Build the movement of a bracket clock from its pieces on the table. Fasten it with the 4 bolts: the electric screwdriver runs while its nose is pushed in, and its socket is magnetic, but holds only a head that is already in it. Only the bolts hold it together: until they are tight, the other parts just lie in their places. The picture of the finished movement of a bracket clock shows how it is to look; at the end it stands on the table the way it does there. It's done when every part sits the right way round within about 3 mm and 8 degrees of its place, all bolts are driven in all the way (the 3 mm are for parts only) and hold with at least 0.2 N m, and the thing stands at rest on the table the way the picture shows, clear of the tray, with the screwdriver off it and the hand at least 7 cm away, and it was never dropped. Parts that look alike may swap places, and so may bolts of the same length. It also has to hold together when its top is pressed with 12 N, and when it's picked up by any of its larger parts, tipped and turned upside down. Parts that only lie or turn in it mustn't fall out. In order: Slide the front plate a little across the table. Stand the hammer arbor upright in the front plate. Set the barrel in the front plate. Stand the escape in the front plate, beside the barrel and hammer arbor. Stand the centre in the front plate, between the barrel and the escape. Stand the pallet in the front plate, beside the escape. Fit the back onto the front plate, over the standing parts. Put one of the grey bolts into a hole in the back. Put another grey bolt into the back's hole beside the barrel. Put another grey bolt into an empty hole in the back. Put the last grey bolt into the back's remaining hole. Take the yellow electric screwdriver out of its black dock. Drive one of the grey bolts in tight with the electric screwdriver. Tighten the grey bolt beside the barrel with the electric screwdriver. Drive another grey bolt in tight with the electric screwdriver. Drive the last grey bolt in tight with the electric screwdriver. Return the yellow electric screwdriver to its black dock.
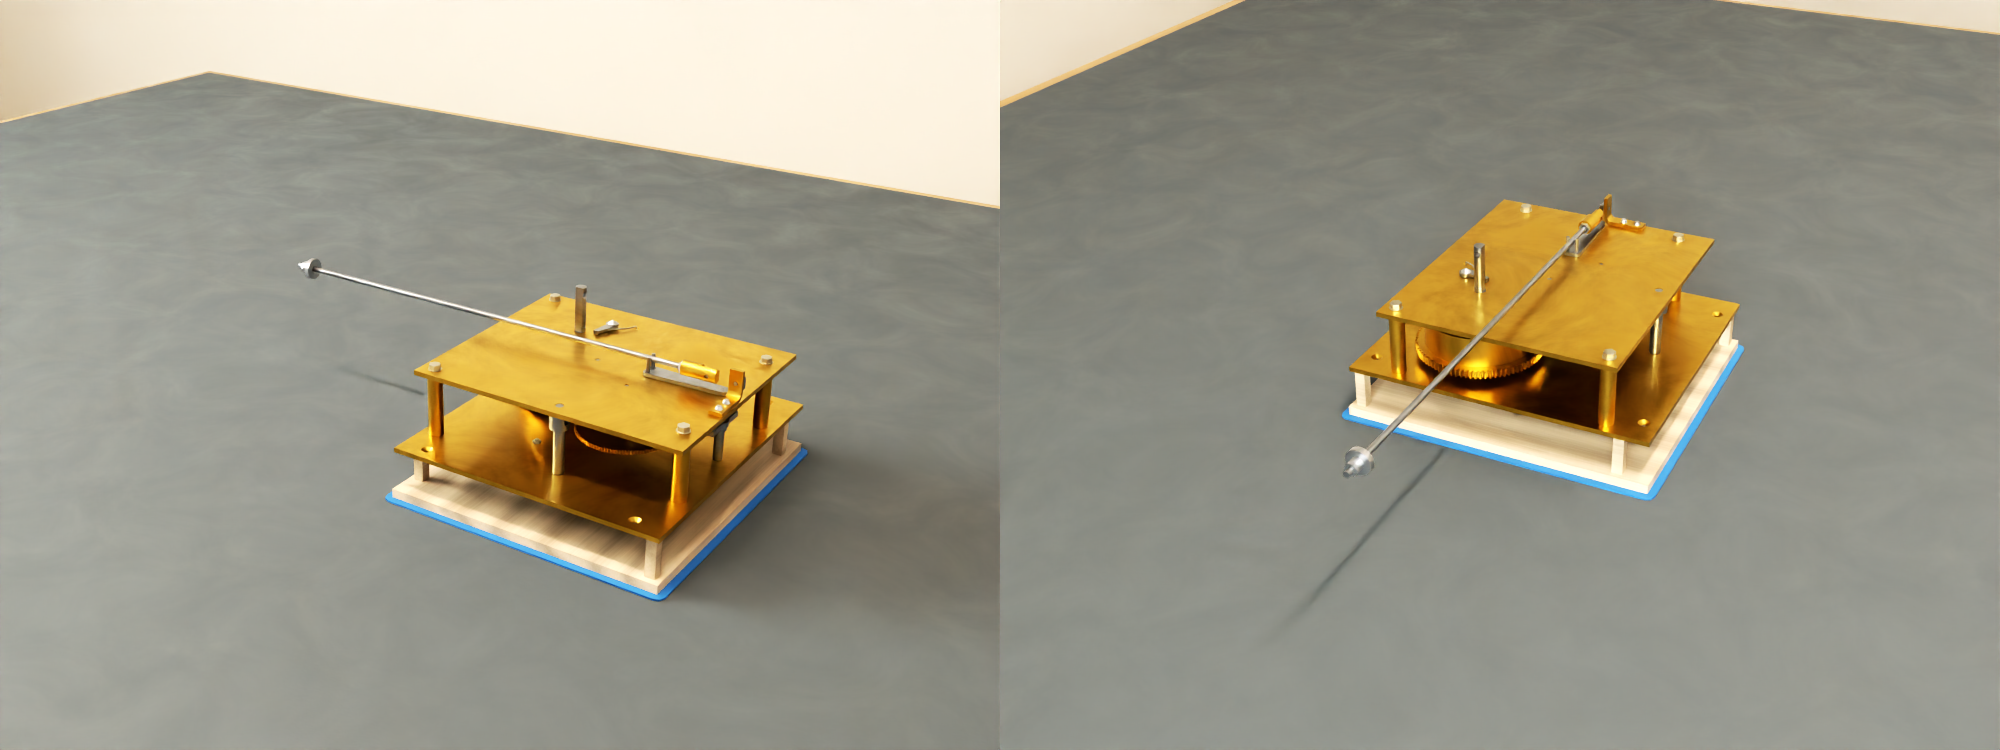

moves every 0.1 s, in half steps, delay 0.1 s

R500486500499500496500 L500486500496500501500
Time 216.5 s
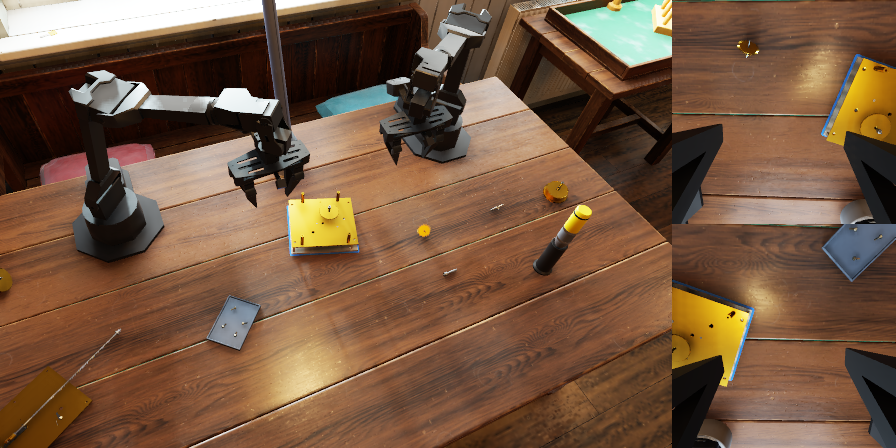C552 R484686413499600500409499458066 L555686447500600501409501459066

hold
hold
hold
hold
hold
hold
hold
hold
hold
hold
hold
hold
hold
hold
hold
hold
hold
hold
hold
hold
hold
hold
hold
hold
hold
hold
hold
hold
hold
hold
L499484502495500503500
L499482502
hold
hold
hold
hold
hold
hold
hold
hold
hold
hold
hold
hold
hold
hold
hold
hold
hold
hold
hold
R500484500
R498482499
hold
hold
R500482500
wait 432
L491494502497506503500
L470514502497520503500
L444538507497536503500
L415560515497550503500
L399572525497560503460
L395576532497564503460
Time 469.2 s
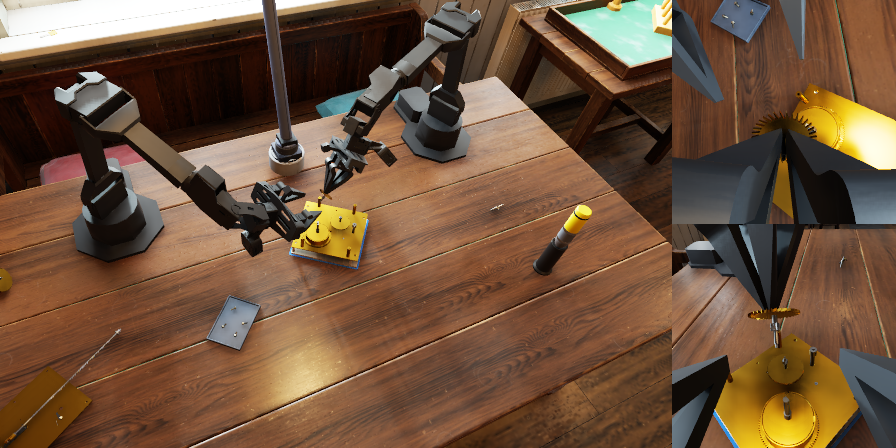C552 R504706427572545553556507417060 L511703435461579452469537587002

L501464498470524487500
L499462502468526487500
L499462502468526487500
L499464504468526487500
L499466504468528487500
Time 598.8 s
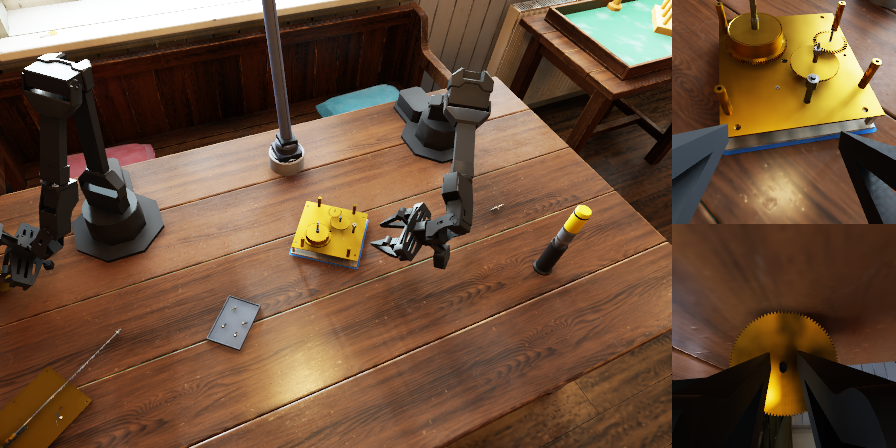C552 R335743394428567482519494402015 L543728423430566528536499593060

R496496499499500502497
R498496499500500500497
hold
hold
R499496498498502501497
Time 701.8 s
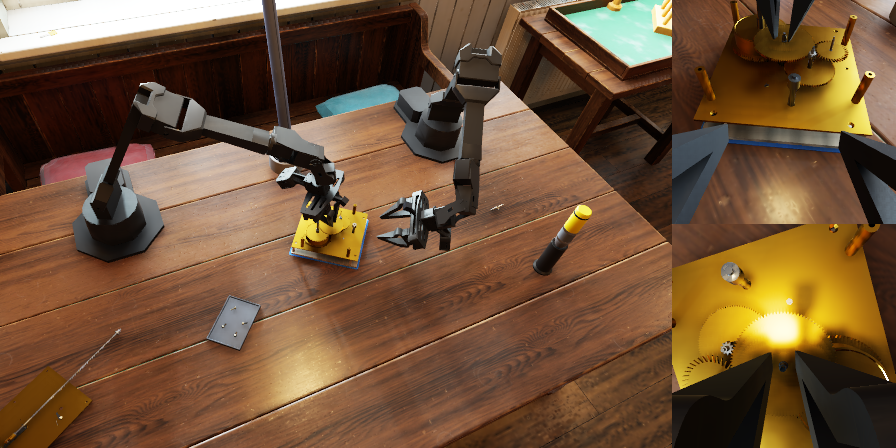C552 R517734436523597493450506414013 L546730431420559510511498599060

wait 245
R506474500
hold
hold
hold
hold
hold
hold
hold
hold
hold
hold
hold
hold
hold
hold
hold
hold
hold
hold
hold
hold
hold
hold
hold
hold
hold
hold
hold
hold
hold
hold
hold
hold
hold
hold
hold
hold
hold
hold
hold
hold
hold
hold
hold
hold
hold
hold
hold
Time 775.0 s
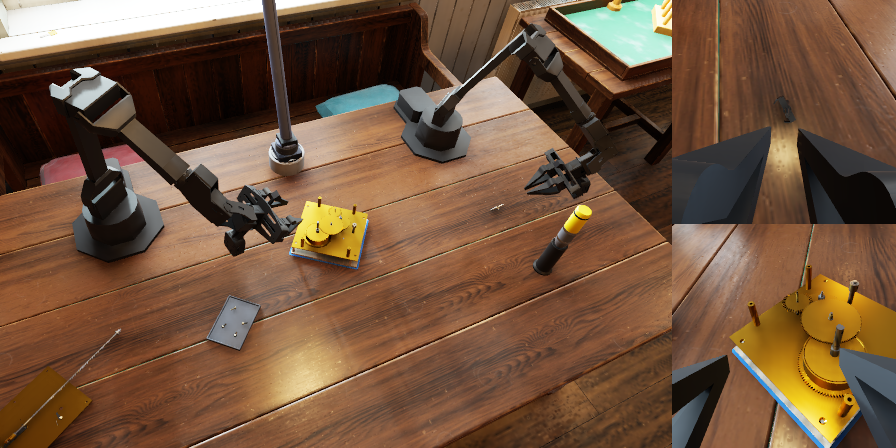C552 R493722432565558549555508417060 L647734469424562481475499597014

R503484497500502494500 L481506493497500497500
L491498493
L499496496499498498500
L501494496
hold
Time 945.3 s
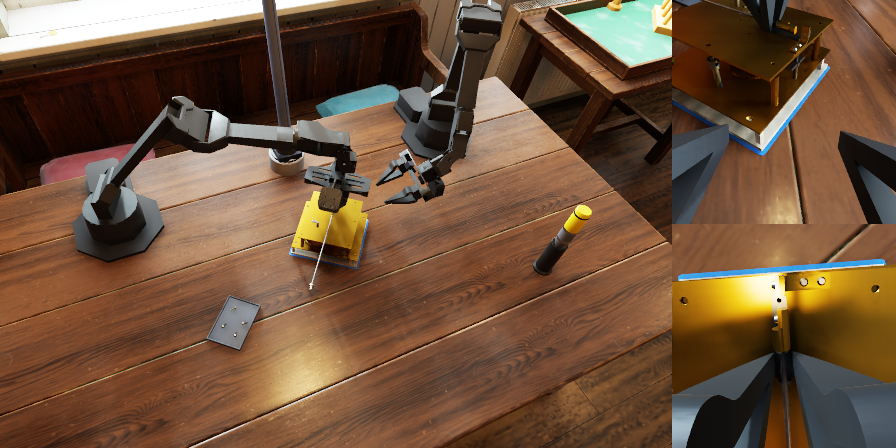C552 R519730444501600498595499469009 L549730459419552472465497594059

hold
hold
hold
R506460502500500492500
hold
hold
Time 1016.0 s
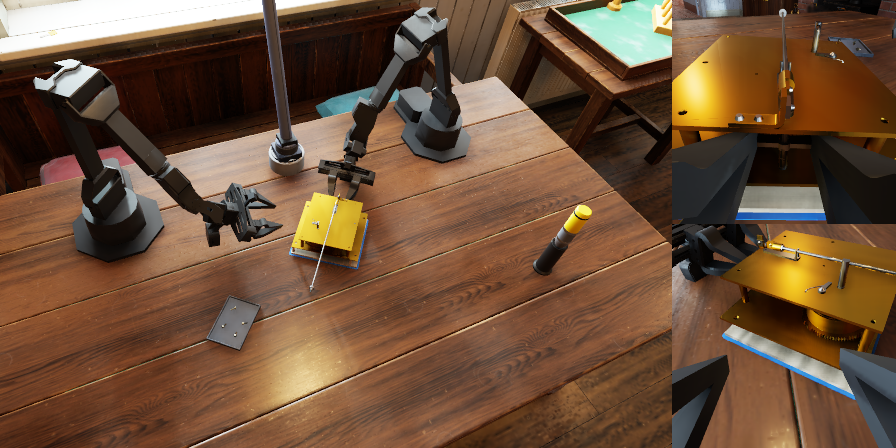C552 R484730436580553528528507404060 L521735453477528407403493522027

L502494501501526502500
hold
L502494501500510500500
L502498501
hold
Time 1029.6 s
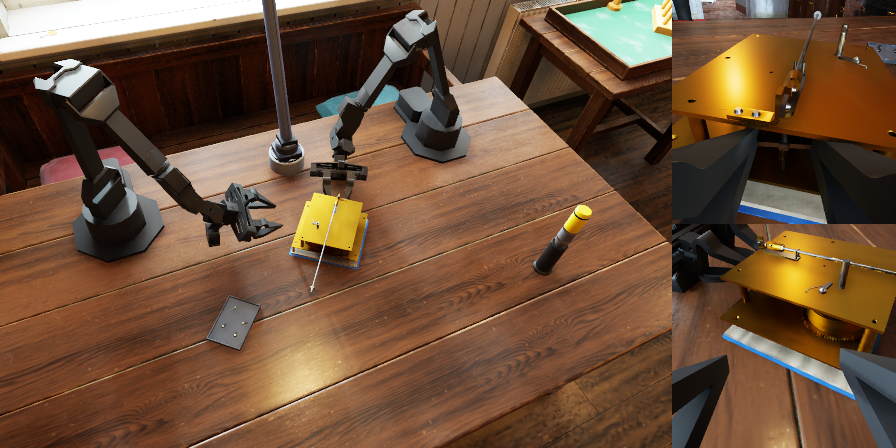C552 R484730436580553528528507404060 L521735453499529404400494499027

L492496506501498504500
hold
hold
hold
hold
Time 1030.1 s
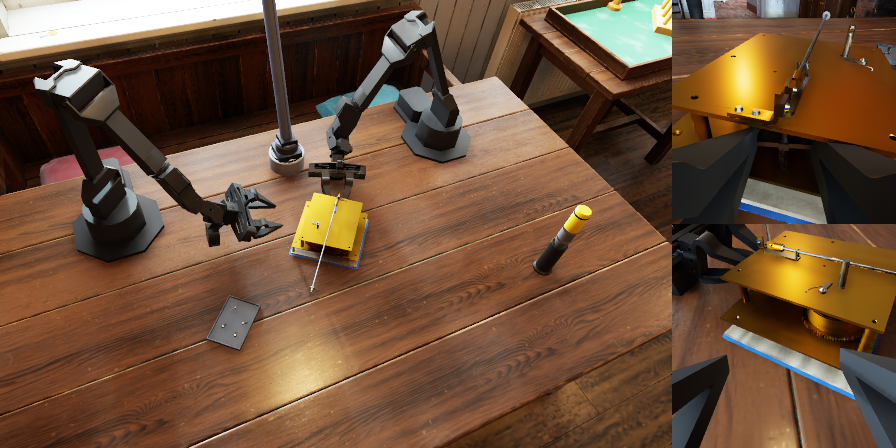C552 R484730436580553528528507404060 L521735453504530405400494494027

hold
hold
hold
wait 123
L493492504499510504500
L493490502499524504500
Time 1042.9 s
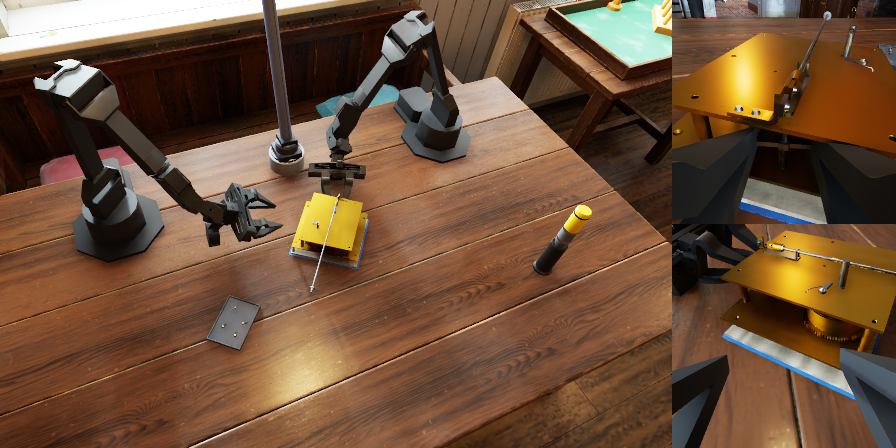C552 R484730436580553528528507404060 L521735453504530405400493494027

L493488502499536504500
L491488502499544504500
L491488502499546502500
L491488504499548502500
L493488504499538502500
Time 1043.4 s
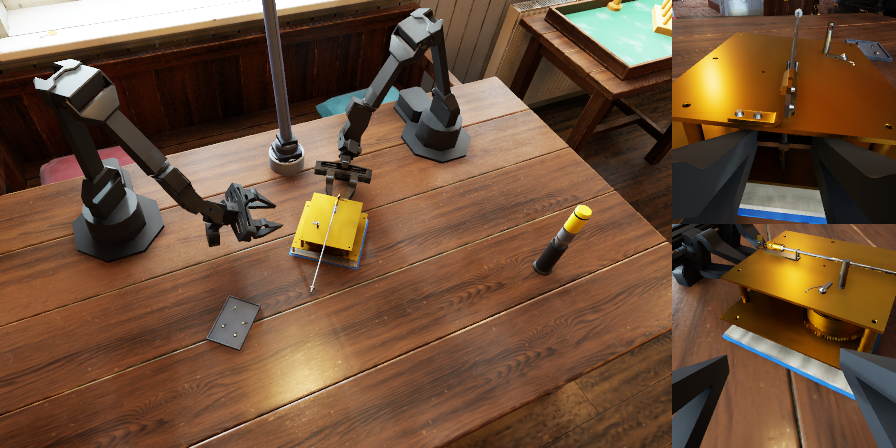C552 R484730436580553528528507404060 L521735453484529406401492514027

hold
L493492504498514499500
L493494504
L493496504
hold
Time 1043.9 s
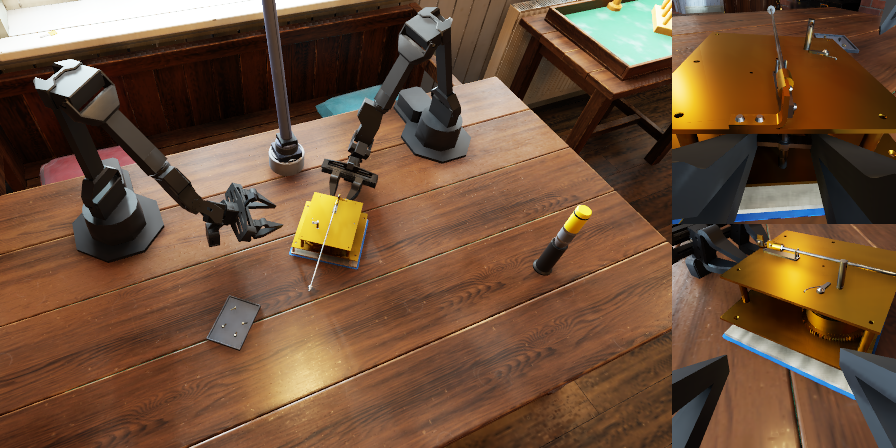C552 R484730436580553528528507404060 L521735453470529409405492529027

hold
hold
hold
hold
hold
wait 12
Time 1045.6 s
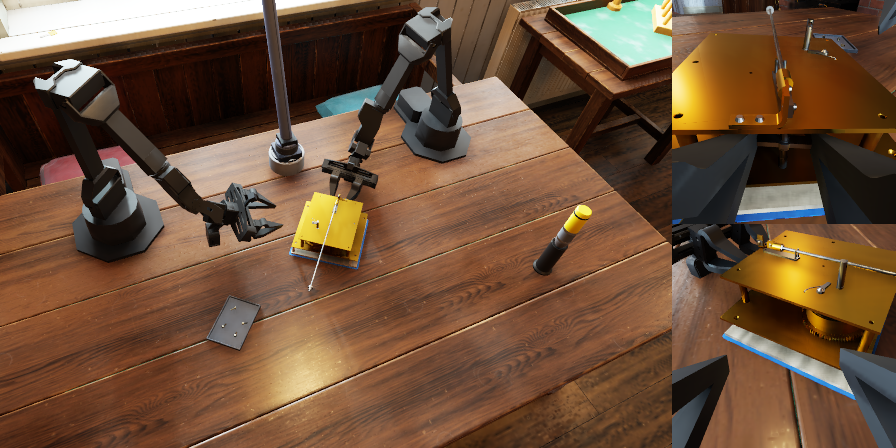C552 R484730436580553528528507404060 L521735453469529409405492530027

hold
hold
hold
hold
hold
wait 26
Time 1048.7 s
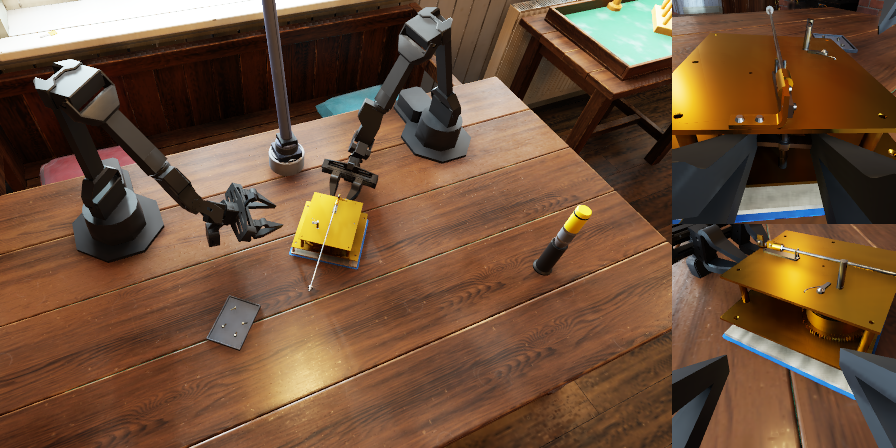C552 R484730436580553528528507404060 L521735453469529409405492530027

hold
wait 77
L495492503499504502500
L496486501499508502500
L495488503499512502500
L495490505499514502500
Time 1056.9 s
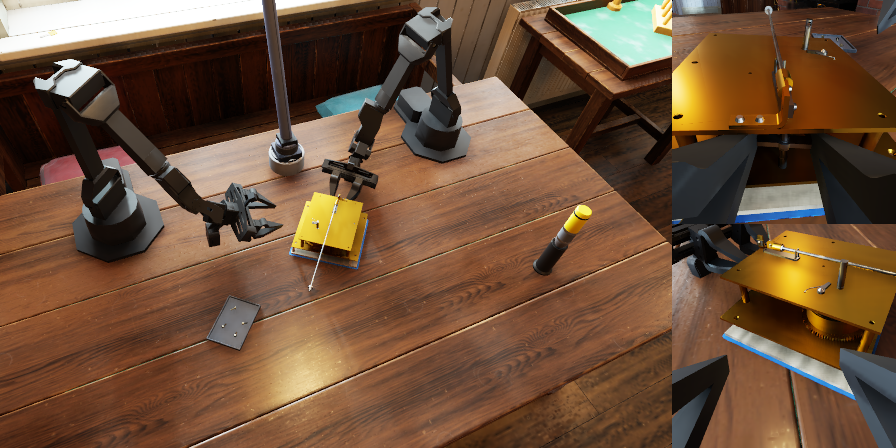C552 R484730436580553528528507404060 L521735453468529410405493531027

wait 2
L495492505
L495494505
hold
L493496504
hold
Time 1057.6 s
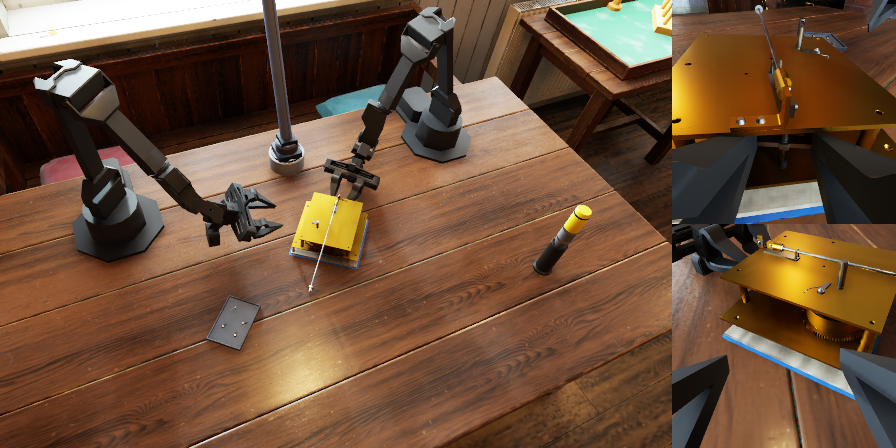C552 R484730436580553528528507404060 L520735453464529411407493536027

hold
hold
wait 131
L493490502499506502500
L493486502499508502500
L493486502499512502500
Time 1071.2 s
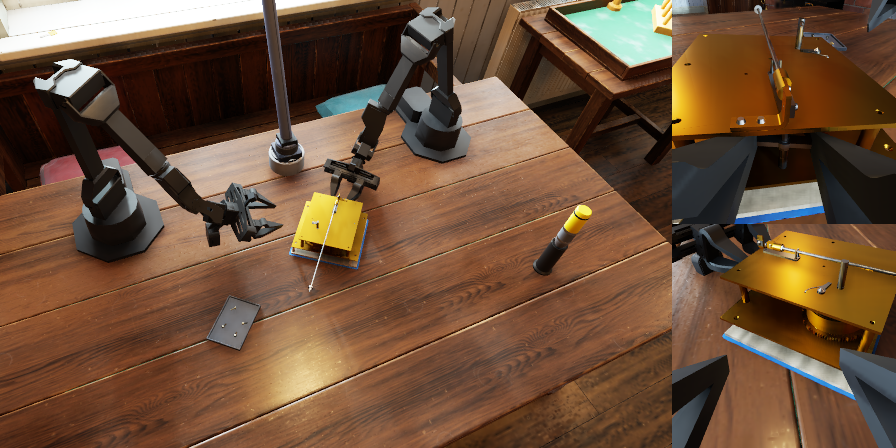C552 R484730436580553528528507404060 L520735453463529412407493537027

L493488504499514502500
hold
L493490504
L491492504
L489494503
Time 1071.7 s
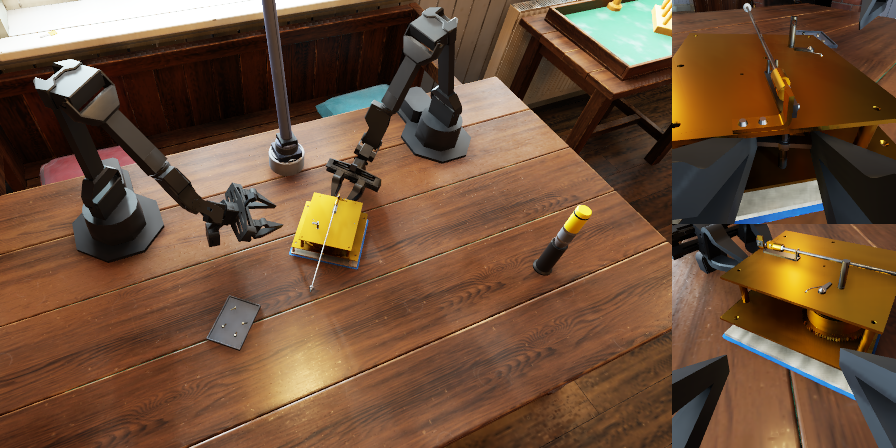C552 R484730436580553528528507404060 L520735453458529414409492541027

L489496503
L489496503498504499500
hold
hold
hold
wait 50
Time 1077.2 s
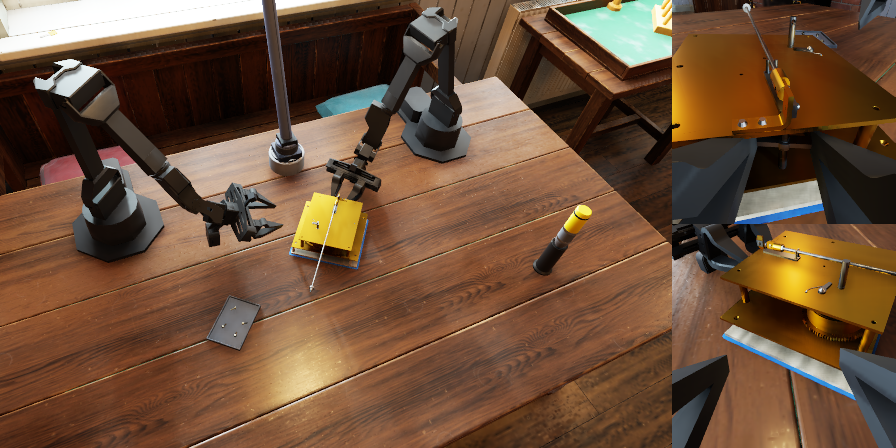C552 R484730436580553528528507404060 L520735452458529414409493541027

hold
hold
hold
hold
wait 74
L489496503500496500500
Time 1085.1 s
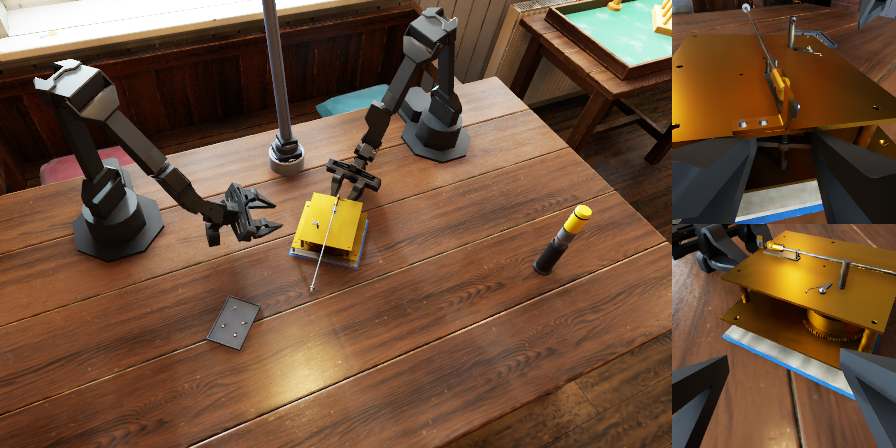C552 R484730436580553528528507404060 L520735452458529414409493542027

L489498501500484500500
L491500502500472500500
L493500502500462500500
L493500504501458502500
L495500505503456503500
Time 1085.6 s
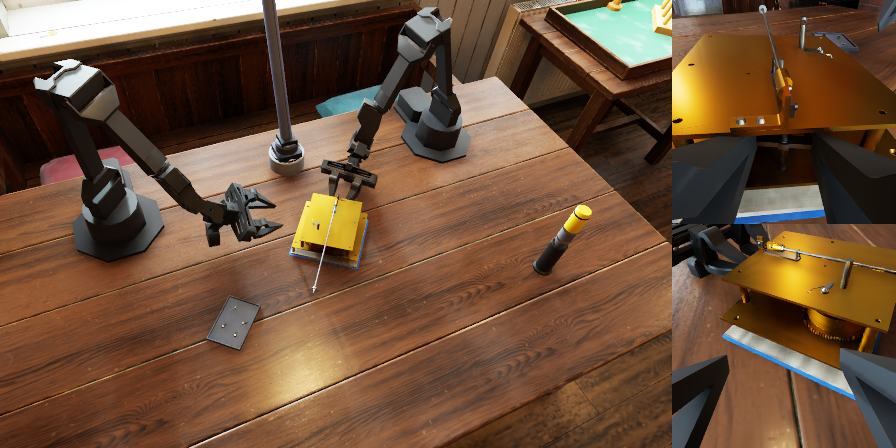C552 R484730436580553528528507404060 L520735452473529408404495527027

L495500505503454505500
L494500507503454505500
L493502509501460504500
hold
L492498506501488504500
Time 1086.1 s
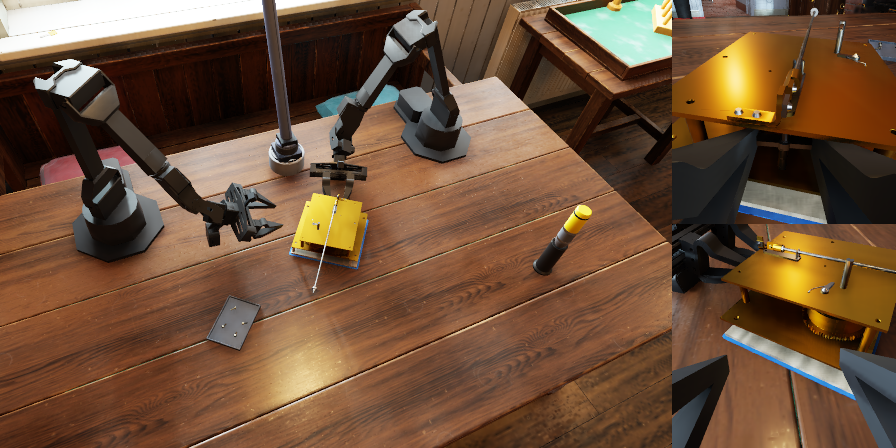C552 R484730436580553528528507404060 L521735453501530405400494497027

L492496506
L492494506501500504500
hold
hold
hold
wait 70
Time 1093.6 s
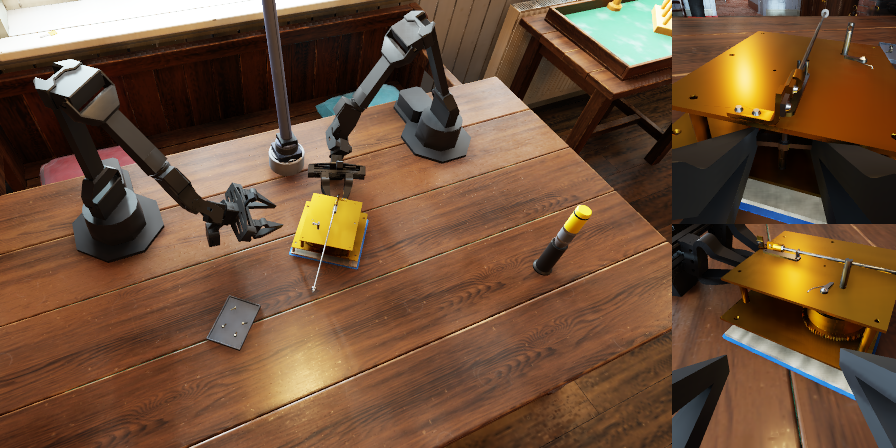C552 R484730436580553528528507404060 L521735453504531405400494493027

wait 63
L495494505501500502500
L495496503499494502500
L498498501500490500500
L499500502500488500500
L501502504502488501500
hold
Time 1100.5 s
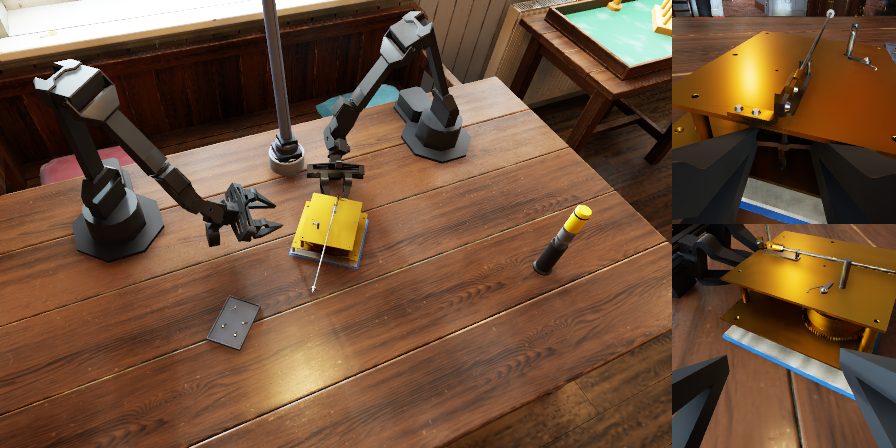C552 R484730436580553528528507404060 L521735453507531405401494490027

hold
L499498502
L500496500501498502500
hold
hold
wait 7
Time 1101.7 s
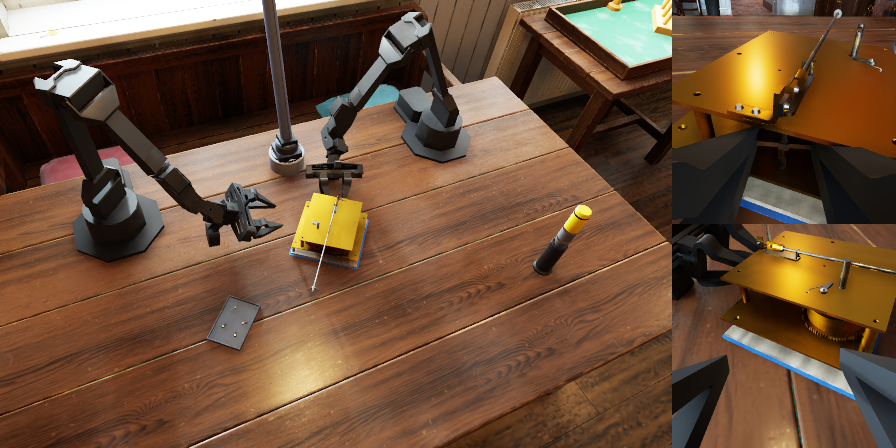C552 R484730436580553528528507404060 L521736453511531406401494487027

hold
hold
hold
hold
hold
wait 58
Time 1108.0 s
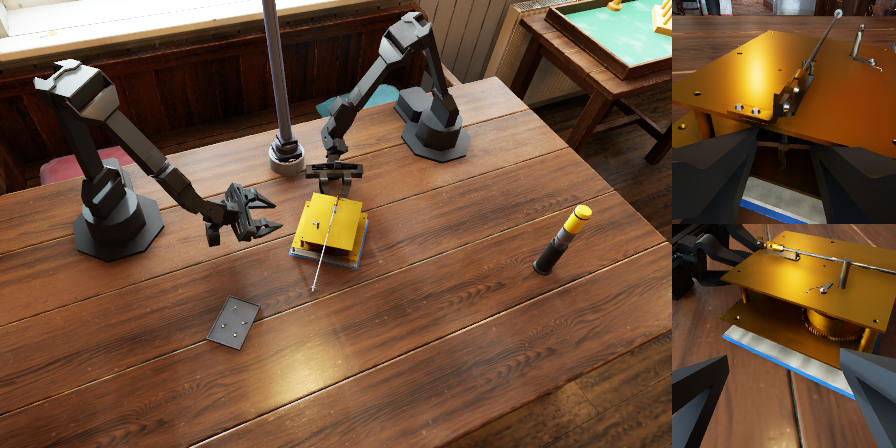C552 R484730436580553528528507404060 L521736453511531406401494486027

hold
hold
hold
hold
hold
hold
hold
hold
hold
L500496500499500502500
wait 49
L499494502499502502500
L496490501499512504500
L493486502499524504500
L491484502501534504500
L492484500499540504500
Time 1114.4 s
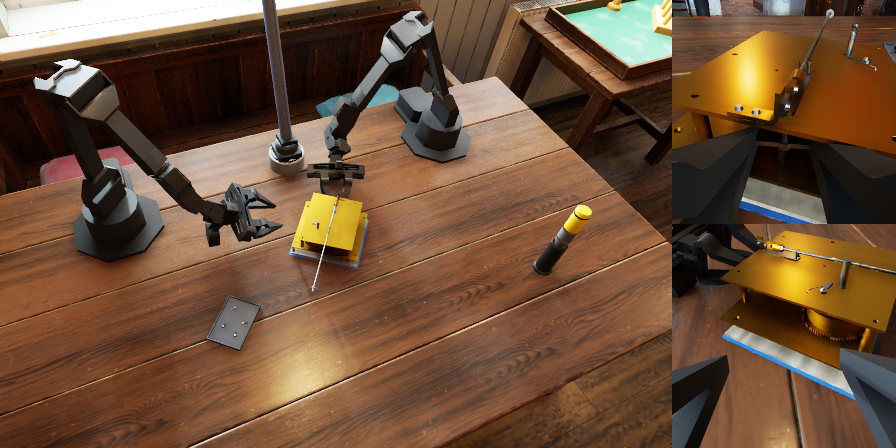C552 R484730436580553528528507404060 L521735453504531405400494493027

L492484500499542504500
L492484500497544503500
L492486500498542501500
L491486502498540501500
L493486502498530501500
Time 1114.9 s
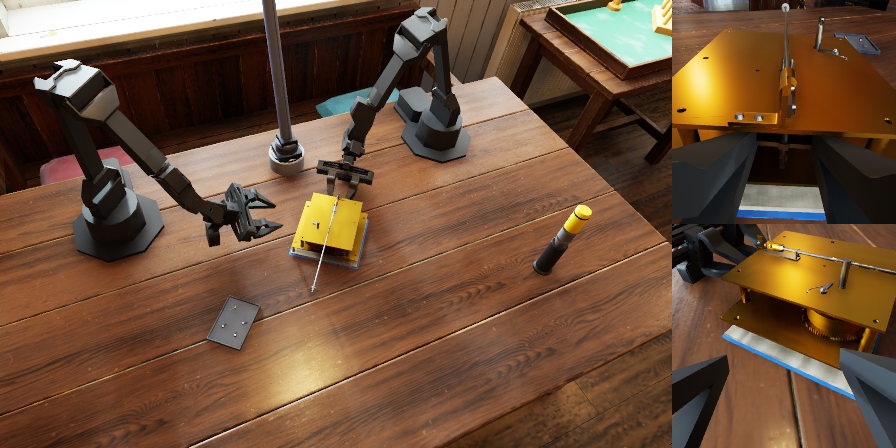C552 R484730436580553528528507404060 L521735453478531407402493520027

L493488502
L493490502
L493492502
hold
hold
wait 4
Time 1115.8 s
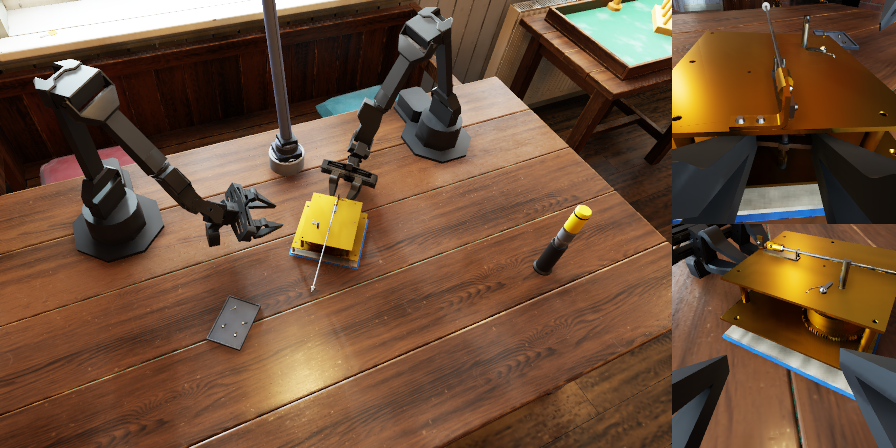C552 R484730436580553528528507404060 L520735452470530410405493530027

hold
hold
hold
hold
hold
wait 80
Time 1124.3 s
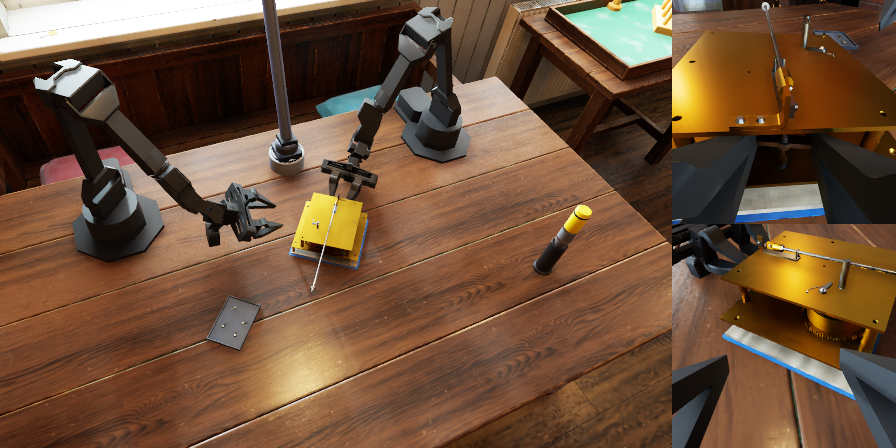C552 R484730436580553528528507404060 L520735452470530410405493530027

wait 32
L493488502499506502500
L494484500499510504500
L493484502499514502500
L492486506499516502500
hold
L492488506
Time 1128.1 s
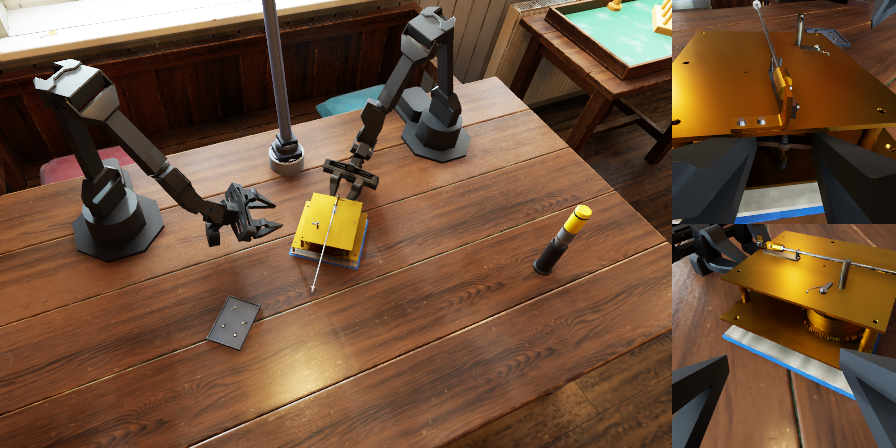C552 R484730436580553528528507404060 L520735452464531412407493535027

L491490504
hold
L489492503
hold
hold
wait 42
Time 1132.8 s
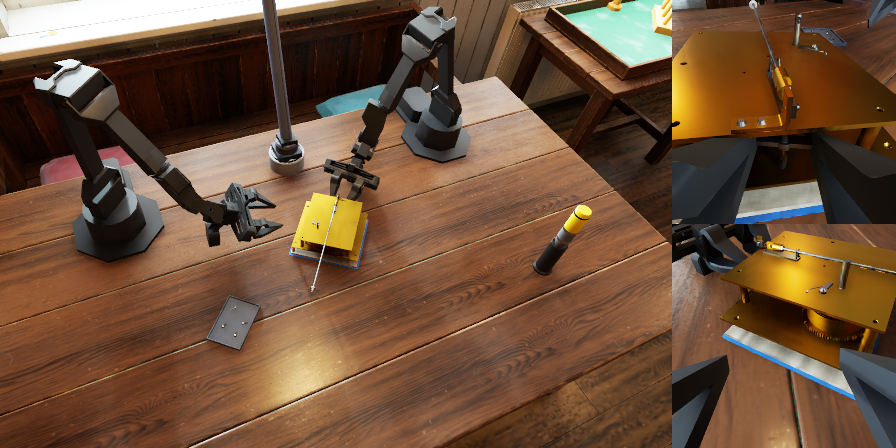C552 R484730436580553528528507404060 L520735452463531412407493536027

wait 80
L489492503498496499500
L487494502500488500500
L487496502500476500500
L486496504499466502500
L486496504499460502500
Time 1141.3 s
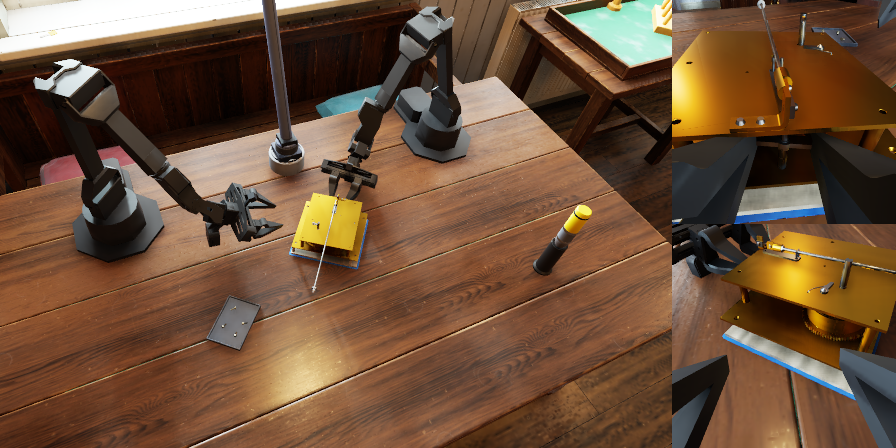C552 R484730436580553528528507404060 L520735452471532410404495528027

L488496505501458504500
L488496507503458505500
L488496507503458505500
L487496509501468504500
L485494508501480504500
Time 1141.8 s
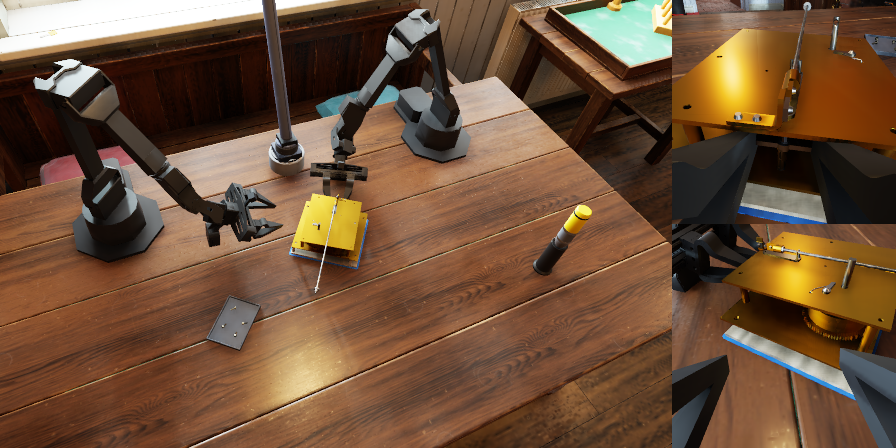C552 R484730436580553528528507404060 L521736452500533405400495499027

L486492506
L488490507498500506500
L488488507
hold
hold
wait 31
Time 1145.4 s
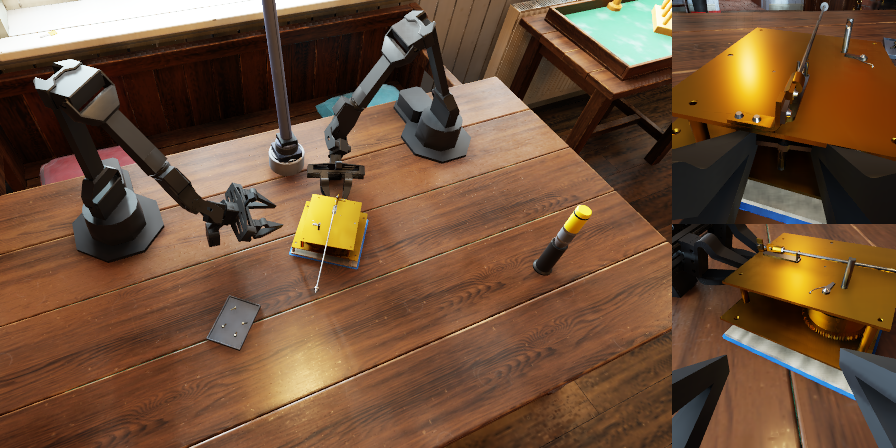C552 R484730436580553528528507404060 L521736453506533406400495492027

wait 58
L491486502499508504500
L498486499499516504500
L499486498501526504500
L499486498501532504500
L499486498499526504500
hold
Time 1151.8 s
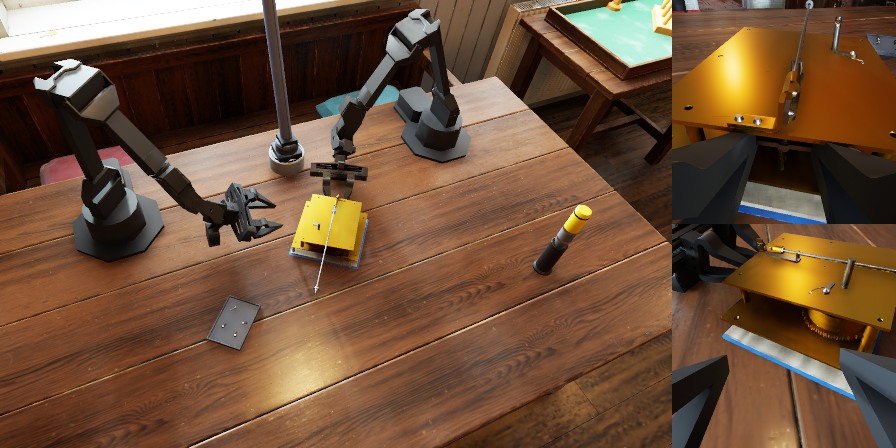C552 R484730436580553528528507404060 L521736452495533406400494503027

L501490498499506502500
L500492500
hold
hold
hold
hold
L500492500499500502500
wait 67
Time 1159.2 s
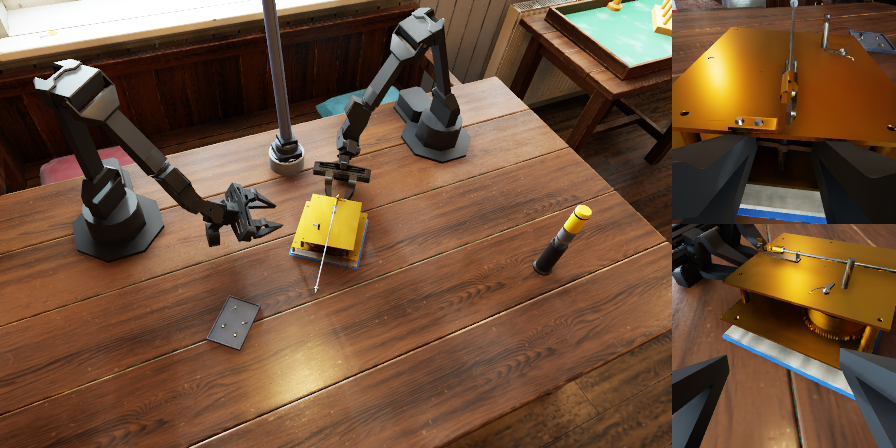C552 R484730436580553528528507404060 L521735452489533406401495510027

hold
hold
hold
hold
hold
hold
hold
hold
hold
hold
hold
hold
hold
hold
hold
hold
hold
hold
hold
hold
L498492499499500502515
L496488499497500503508
L494484498
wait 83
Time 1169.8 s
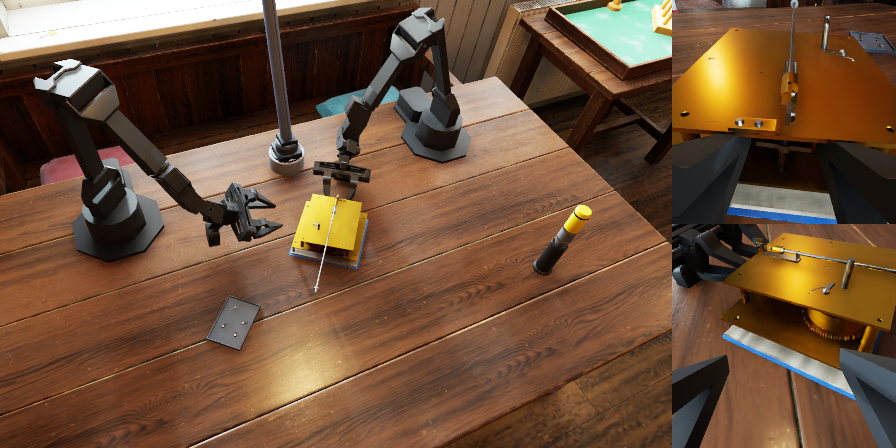C552 R484730436580553528528507404060 L521735452489533406401494510035

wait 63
R519478505498492493500 L498476514
R546458515496478486500 L504462537497500503500
R571438527493460479500 L511434549496498505500
R588426535490446476497 L516404544495496511524
R585426537485436479509 L525388507493490519500
R577436530480434482497 L534386460488484526500
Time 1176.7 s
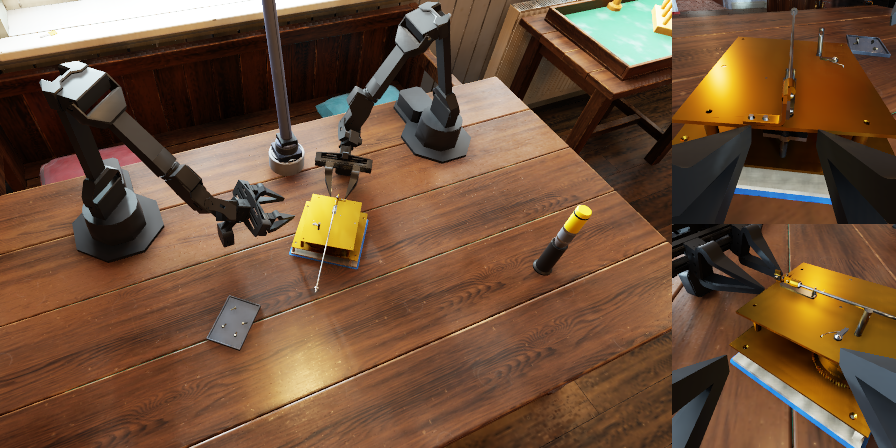C552 R492724439578548539544502410059 L522730458489533406401495509039

R565448521476432489500 L545392423485480531500
R554462509470434496497 L555398403482478532500
R544474492465438505500 L552402405483480530500
R534486474458442509497 L548410418482482526500
R528496454454448516500 L540420434483486522500
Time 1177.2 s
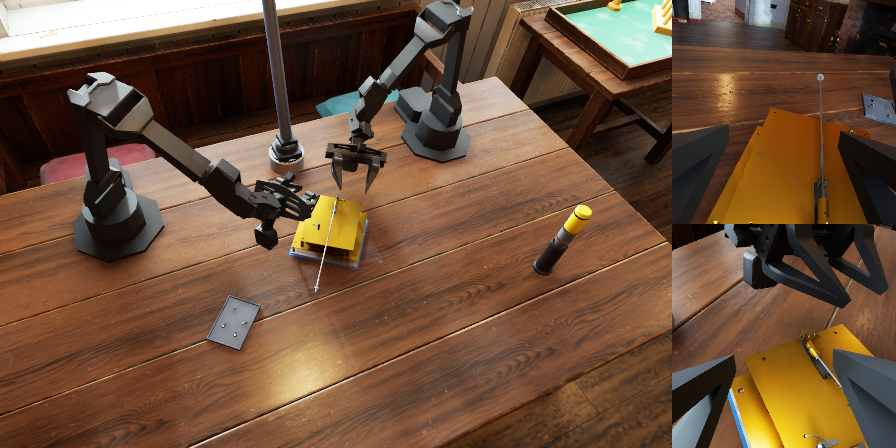C552 R504716444557553563579488439053 L531714447497525403402480498059

R524504432448456521497 L533432451484490518500
R521508412445464524500 L522444467488494513500
R518508395440472527497 L510456480491496510500
R513504381438482528500 L501466490
R508496369435492529497 L499476498495500505500
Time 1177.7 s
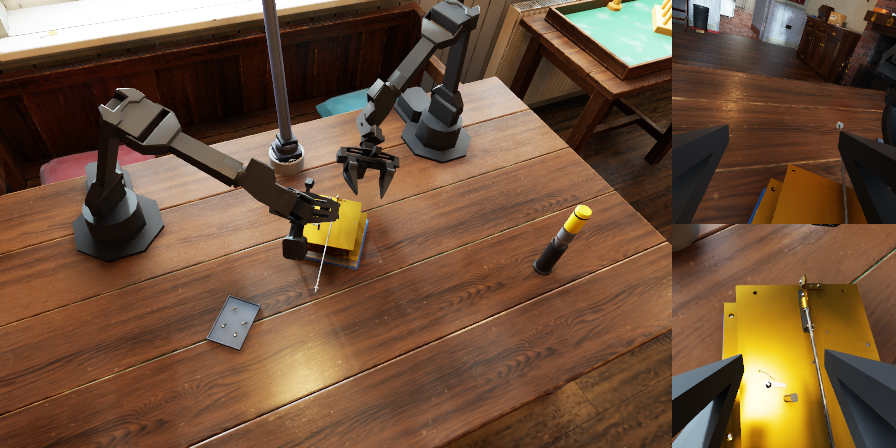C552 R508719432527580554595488470044 L539707437503519402404472491059

R506488362434500527500 L500482500495500503500
R505482358435508525497
R506484369440512522500
R505492387447514518497
R503506418461510512500
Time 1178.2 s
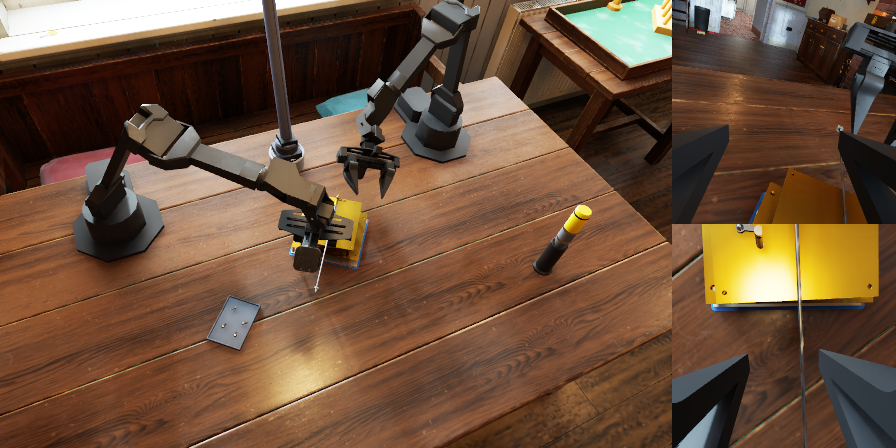C552 R509720407507599516596497474038 L539706437503519402405471491059

R499522452477506506497 L498484499
R500522477
hold
R502498494
R505482497498500493500
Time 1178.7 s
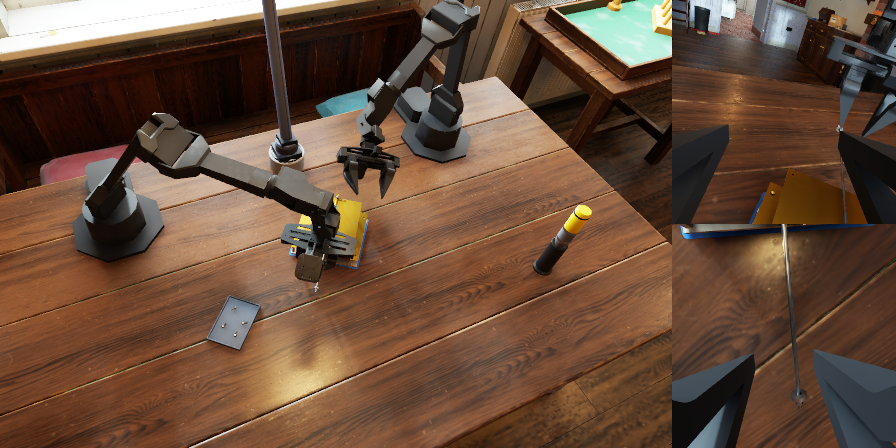C552 R509725397501600499595499470032 L539706437503519402405471491059

R504476499
hold
hold
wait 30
R502488499
R502512499499500496500
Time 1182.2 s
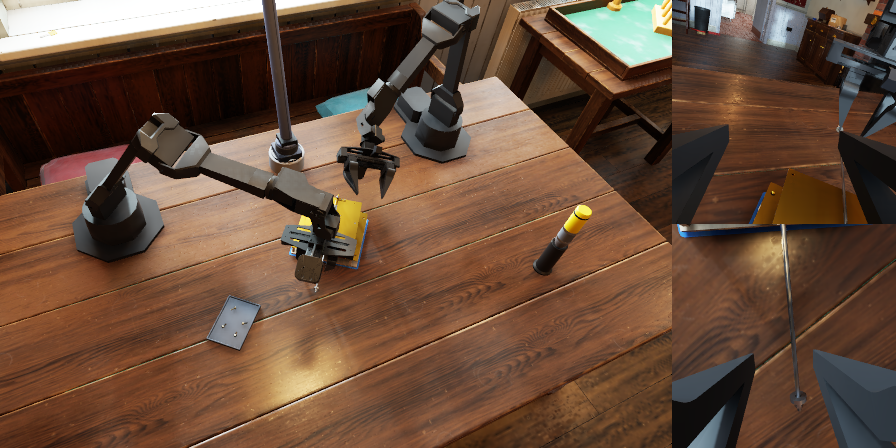C552 R509725397501600499595499470032 L539706437503519402405471491059

R504526499
R504526499
R504520501501502498500
hold
R504494501
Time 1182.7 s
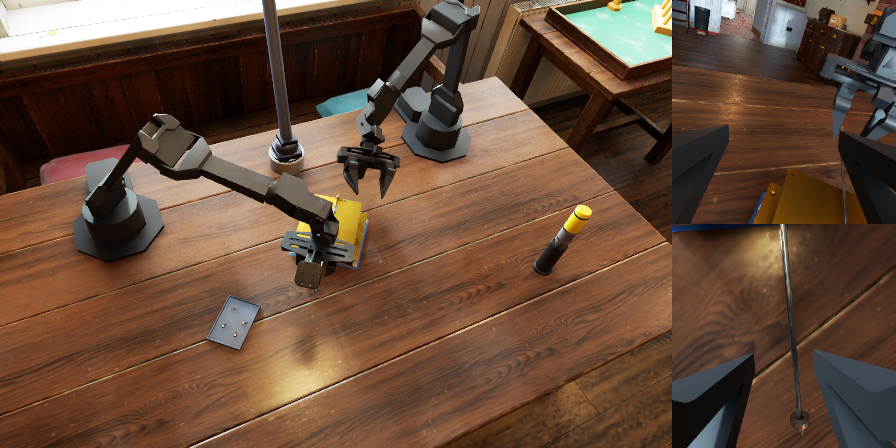C552 R509731397501600499595498470032 L539706437503519402405471491059

R504480499499500496500
R506476500498500493500
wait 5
R504474499497500495497
hold
R504474499497500495497
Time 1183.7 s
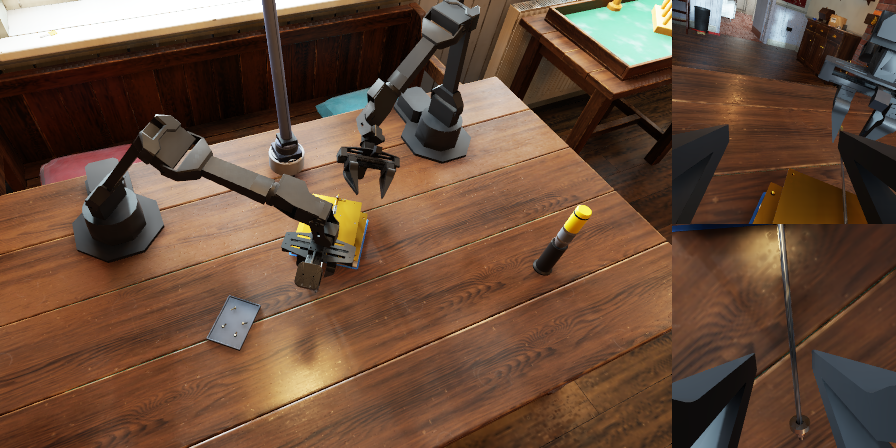C552 R509731397502600499595498470030 L539706437503519402405471491059

hold
R504474501500500494497
hold
R504474501500500494497
R504474499
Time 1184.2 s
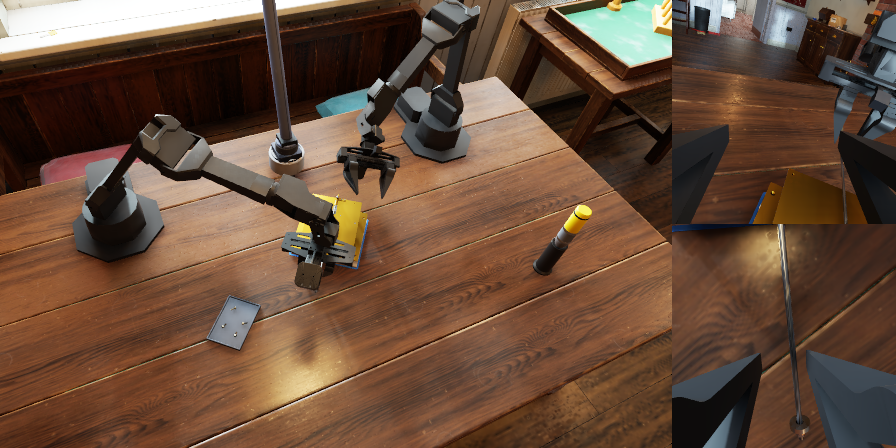C552 R509731397502600499595498470021 L539706437504519402405471491059

R504474499497500495497
hold
R504474499497500495497
hold
R504474499500500494497
